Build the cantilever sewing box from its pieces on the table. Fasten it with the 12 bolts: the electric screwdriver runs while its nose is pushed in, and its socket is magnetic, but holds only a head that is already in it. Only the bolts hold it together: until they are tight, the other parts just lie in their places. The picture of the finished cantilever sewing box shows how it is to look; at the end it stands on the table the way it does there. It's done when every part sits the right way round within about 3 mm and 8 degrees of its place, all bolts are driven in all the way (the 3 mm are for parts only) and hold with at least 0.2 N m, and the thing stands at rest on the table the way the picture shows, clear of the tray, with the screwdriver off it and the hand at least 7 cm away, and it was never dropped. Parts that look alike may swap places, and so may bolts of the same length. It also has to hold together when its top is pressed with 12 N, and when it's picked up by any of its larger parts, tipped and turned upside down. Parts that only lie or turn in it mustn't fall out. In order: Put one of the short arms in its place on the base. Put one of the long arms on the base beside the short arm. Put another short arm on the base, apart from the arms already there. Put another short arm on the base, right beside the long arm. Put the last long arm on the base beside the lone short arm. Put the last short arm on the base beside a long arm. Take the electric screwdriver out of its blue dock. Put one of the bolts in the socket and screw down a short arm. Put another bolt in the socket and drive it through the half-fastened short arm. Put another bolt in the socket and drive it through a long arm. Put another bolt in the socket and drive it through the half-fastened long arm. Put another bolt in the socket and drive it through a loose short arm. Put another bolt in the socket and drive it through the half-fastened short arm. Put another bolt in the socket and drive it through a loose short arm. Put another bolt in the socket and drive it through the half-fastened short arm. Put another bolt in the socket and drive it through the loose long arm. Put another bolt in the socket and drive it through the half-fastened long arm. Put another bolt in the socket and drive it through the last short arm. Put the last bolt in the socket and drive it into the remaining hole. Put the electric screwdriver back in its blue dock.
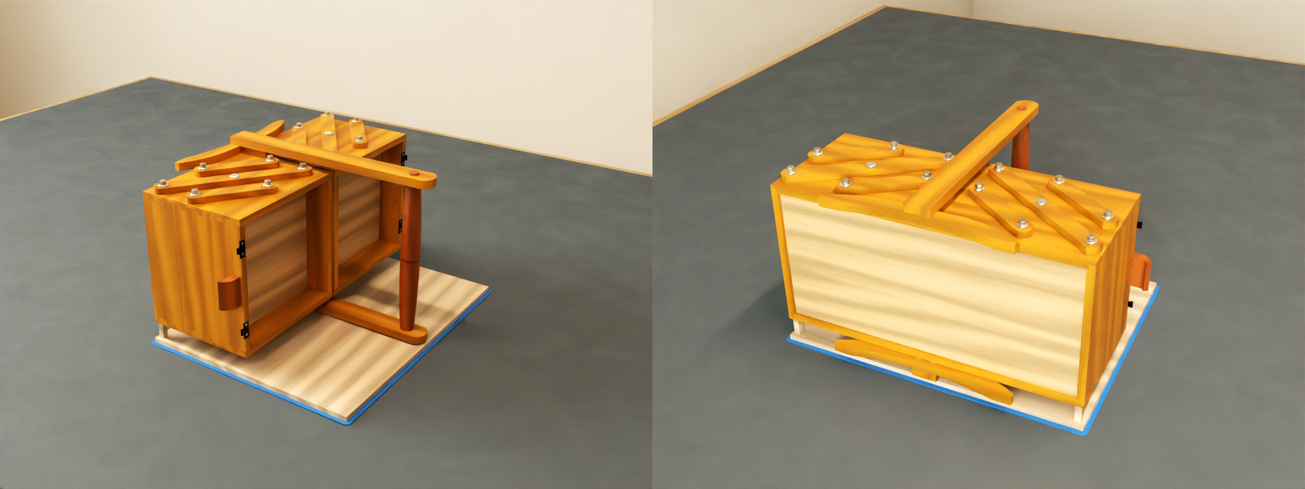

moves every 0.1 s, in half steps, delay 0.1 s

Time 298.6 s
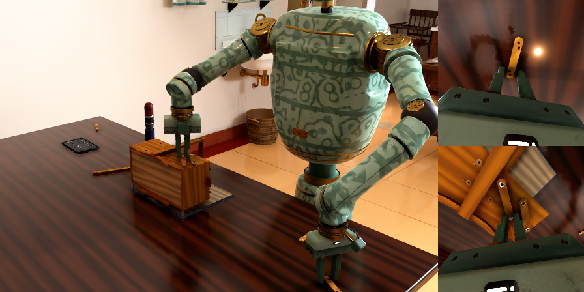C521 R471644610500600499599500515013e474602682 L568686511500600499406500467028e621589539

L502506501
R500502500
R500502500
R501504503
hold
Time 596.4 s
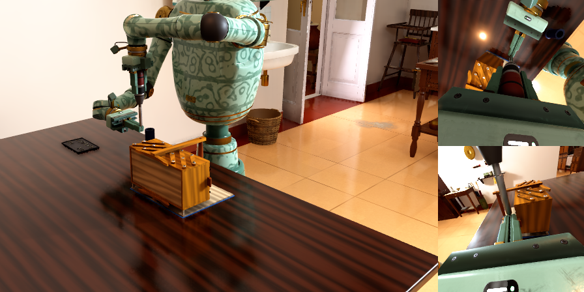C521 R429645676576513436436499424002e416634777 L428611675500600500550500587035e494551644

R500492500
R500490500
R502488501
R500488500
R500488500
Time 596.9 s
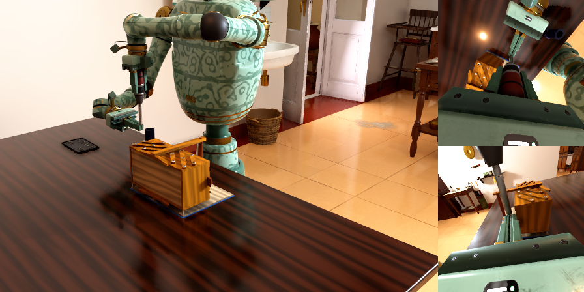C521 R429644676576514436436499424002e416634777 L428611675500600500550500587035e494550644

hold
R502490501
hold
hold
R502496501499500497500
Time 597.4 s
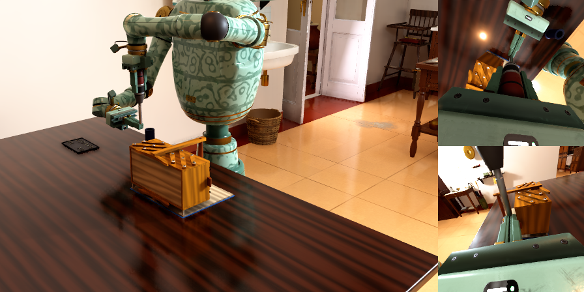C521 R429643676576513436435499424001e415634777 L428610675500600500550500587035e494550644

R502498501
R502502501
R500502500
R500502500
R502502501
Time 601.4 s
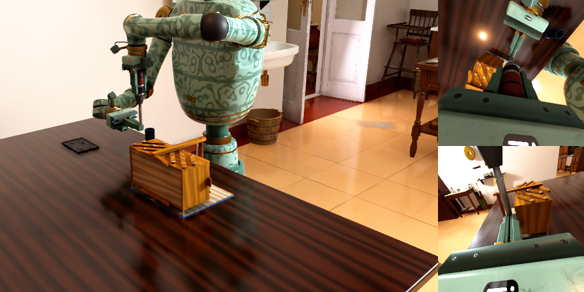C521 R429645676576512436435499424002e416634777 L428611675500600500550500587035e494551644

hold
hold
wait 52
R500498500500500500515
hold
hold
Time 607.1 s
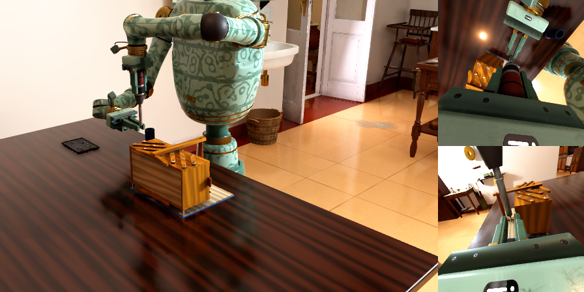C521 R429644676576512436435499424016e416634777 L428611675500600500550500587035e494551644

R501500503
hold
R497502505 L502492501
R494504508 L503486499
R488504510499500502500 L503480499
R483506516500500504500 L507472495
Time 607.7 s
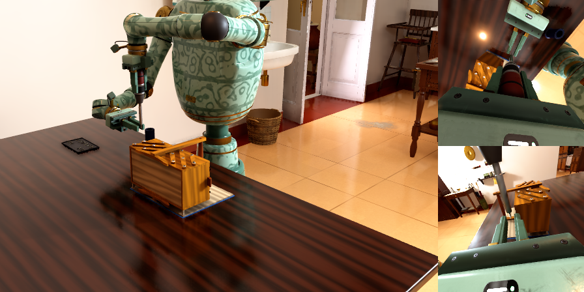C521 R428645677576513436435499424016e416634777 L429610675500600500550500587035e494550644

R474512525499498511500 L515464483
R465518534499496520500 L526456470
R455522542498494532500 L541454453
R449526549499492542500e469490532 L553456441
R445530553499488548500 L560464432
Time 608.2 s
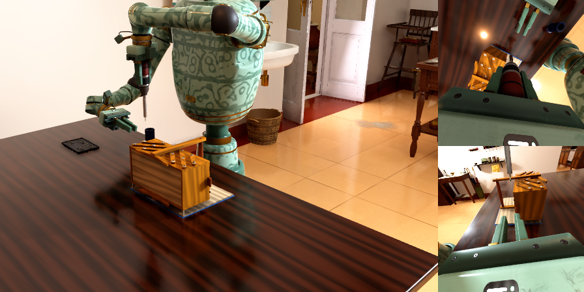C521 R419649685574525438439487422016e410633783 L435600667500600500550500587035e502545641

R441532556499486553503 L565472427
R439532557500482554500 L567484424
R435532559500480554496 L570490421
R438532559502478550500e470484530 L570496421
R439530561503476548500 L572500422
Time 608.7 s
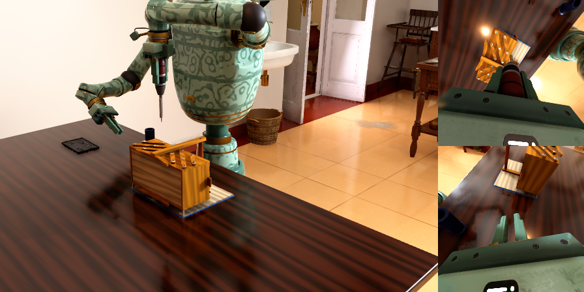C521 R403658700563558448463463415014e401629792 L452596647500600500550500587035e522543637

R437528560505474549500 L572504422
R435528559506472547500 L569510423
R432530560508470546500 L569518423
R432530562509468545503e482484518 L565526427
R433526563511468546500 L554532440
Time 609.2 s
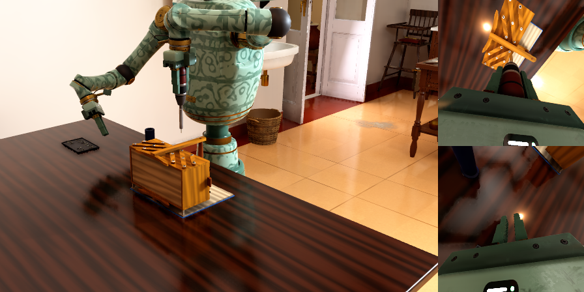C521 R386665715543583465503460408014e394624799 L470599627500600501550500587035e541546637

R433526563512466544496 L542534451
R434526561515464541500 L528526469
R434528561517464537500 L516520481
R437526560520464537500e493492510 L506514492
R440524558519466534500 L503508499
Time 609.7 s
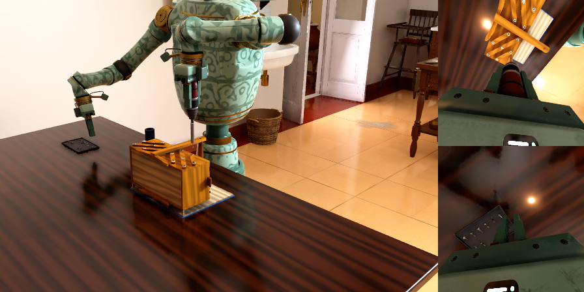C521 R368672731517597486543480412012e390620803 L478607617500600500550500587035e548551637

R449524549516472526500 L502502501
R462524537513478520503 L500500500
R475522523509486513500
R487518514505492509497
R497512505 L501496503
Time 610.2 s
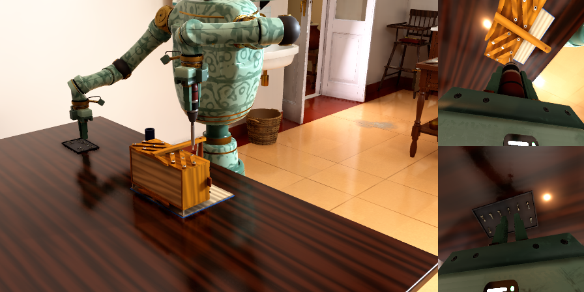C521 R358678740500600500563500423013e389620805 L478608617500600500550500587035e548552637

R501506503
hold
R500500500
hold
hold
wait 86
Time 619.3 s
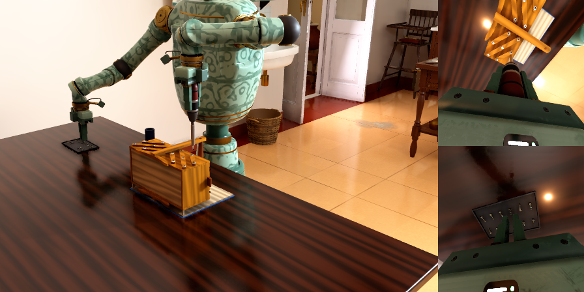C521 R358679740499600500563500423010e390620805 L478608617500600500550500587035e549552637

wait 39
L499498502
R502502501 L499500502
R502506501 L498504504
R500510500 L496508503
R500512500500498500500 L496510503
R500514500 L497508501
R499516502 L499506502
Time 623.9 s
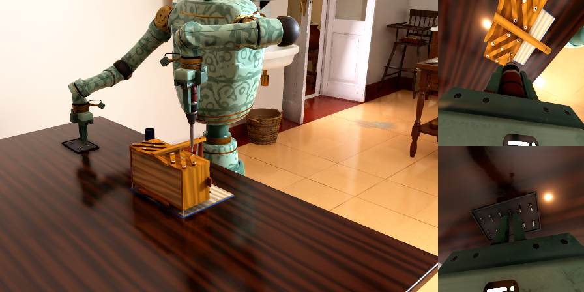C521 R358681740499600500564500423010e390621805 L477610618500600500550500587035e548552637

R499514502 L499504502
R502510501 L501502503
R502508501 L502502501
R500508500 L502504501
R500506500
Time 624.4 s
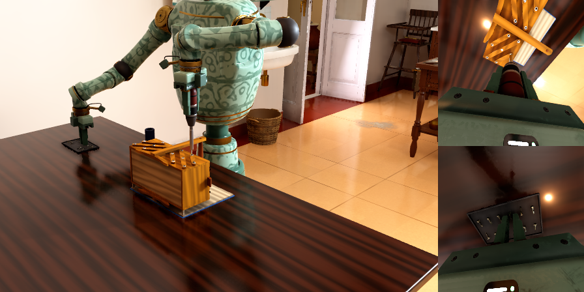C521 R358684740499600500564500423010e391621804 L477612618500600500550500586035e548553637

R500504500 L500502500
L500502500
L501502503
hold
hold
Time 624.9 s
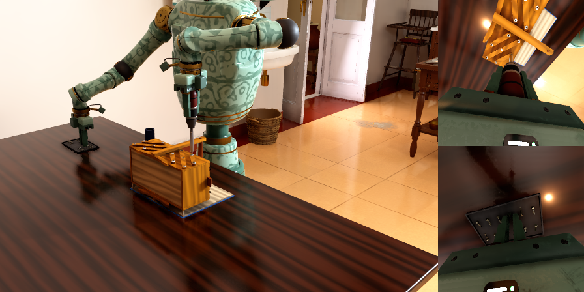C521 R358685740499600500564500423010e391622804 L477613618500600500550500587035e548554637

R501502503500498500490
L500498500
hold
hold
hold
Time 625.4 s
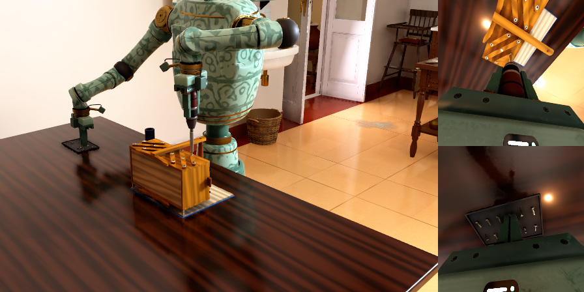C521 R358685740499600500565500424002e391622804 L477614618500600500550500587035e548554637

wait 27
R499500502
R499498502
R500494500 L499500502
R504486497498502499500
R507480495497504496500 L502500501
R515478487496508494500 L502500501
R523478480495512488500
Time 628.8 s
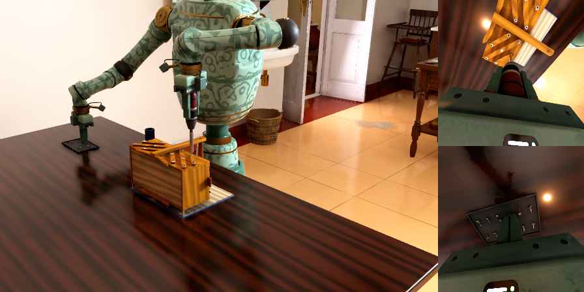C521 R359682739501600498562498422002e391621804 L477614618500600500550500587035e548554637

R533480469490518484500 L502498501
R541482462486524480500
R547484459485526477500 L501498503
R547482459486526475500
R547482459488524474500e513512486 L499498502
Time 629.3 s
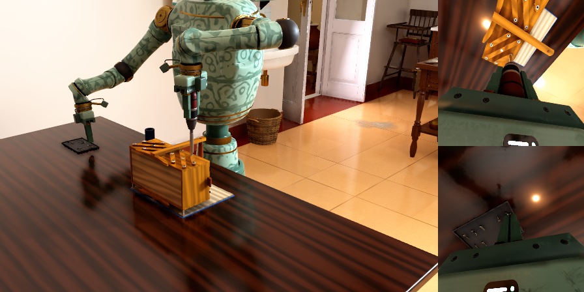C521 R368678731516598487546481413002e392622803 L477614618500600500550500587035e548554637

R548482457488524474500
R550484458489524472500 L500498500
R549484459489524472500
R547482459491524473500 L500500500
R547480459492522471500 L500504500
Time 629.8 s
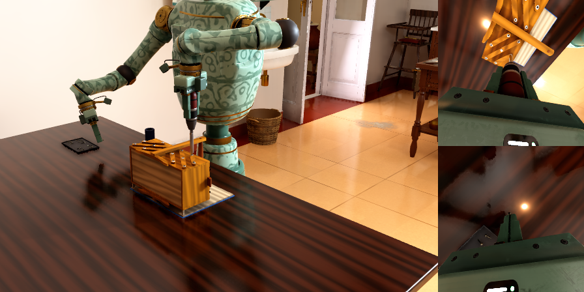C521 R381674720534590472519464409002e395625799 L477614618500600500550499587035e547554636

R547480459493522470500 L500508500
R547482459493522470500 L500510500
R545480458494522468500 L500510500
R545480458495520469500e520516481
R545480458495518469500
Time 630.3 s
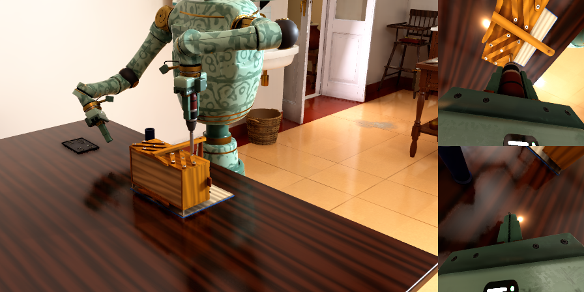C521 R394669708551575457487458410002e399628795 L477615618501600500550500587035e547554636

R547482459496518467500
R547480459497518465500 L500508500
R547480459499518466500
R545480458499516466500
R545478458499514466500
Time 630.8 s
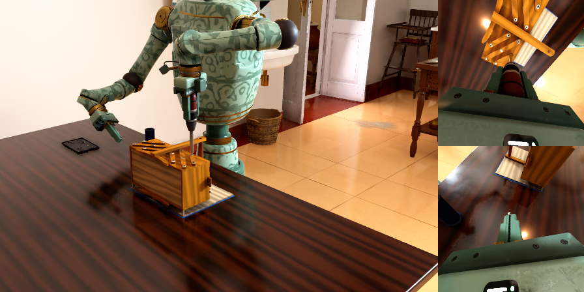C521 R406664697563556447461464415002e404631790 L477615618501600500550499587035e547555636

R545478458500512464500
R543478459500512464500e531512473
R543478459500512464500
R544478459500510464500 L501508498
R544478459500508464500
